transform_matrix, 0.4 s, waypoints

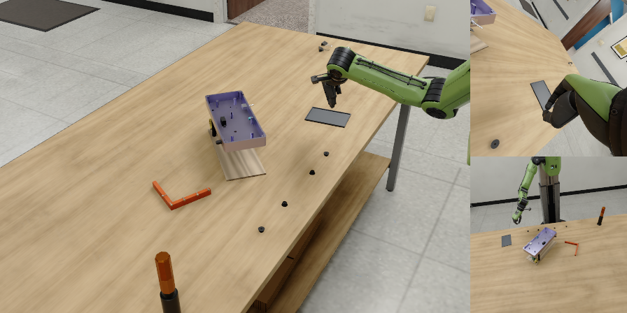R 497 -500 152, -14 -9 -99, 50 -87 1, 0, tips 16 39 121, 17 56 122, 6 43 71, -10 40 63. Base. Camera 223 878 937, 34 -74 -58, -92 -39 -4
matrix: 0.857 0.496 -0.141 0.497 0.488 -0.868 -0.091 -0.500 -0.168 0.009 -0.986 0.152; gripper: 0.000; thumb: 0.016 0.039 0.121; index: 0.017 0.056 0.122; middle: 0.006 0.043 0.071; ring: -0.010 0.040 0.063
base: 0.000 0.000 0.000

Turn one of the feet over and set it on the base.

matrix: 0.574 0.805 -0.151 0.496 0.767 -0.593 -0.244 -0.477 -0.286 0.024 -0.958 0.112; gripper: 0.017; thumb: 0.015 0.024 0.124; index: 0.015 0.069 0.125; middle: 0.006 0.043 0.074; ring: -0.010 0.040 0.065
